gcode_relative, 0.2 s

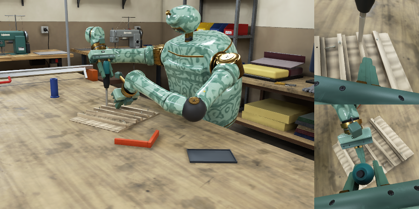R 533 -141 175, 0 57 -82, 100 0 0, 29. L 508 -92 37, 0 -72 -69, -100 1 -1, 0. Base. Camera 1206 1175 439, -57 -78 -26, -81 58 2

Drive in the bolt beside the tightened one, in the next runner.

T1 G91 G1 X0.0 Y0.0 Z0.0 A0.0 B0.0 C0.0 S1.2
